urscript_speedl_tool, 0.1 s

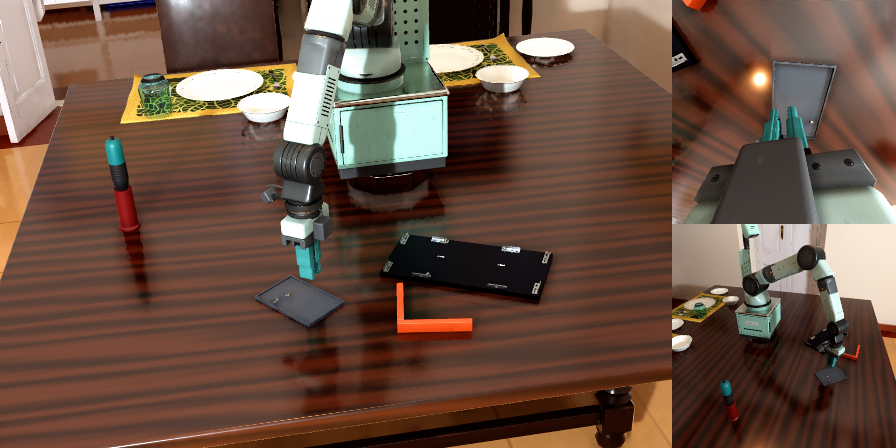R -106 884 1411, 0 100 0, -48 0 -88, 12. Camera 947, -3 49 87, 100 6 0

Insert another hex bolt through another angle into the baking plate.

speedl(in_tool([-0.074, 0.056, 0.080, 0.01, 0.02, 0.04]), a=5)
rq_move(222)
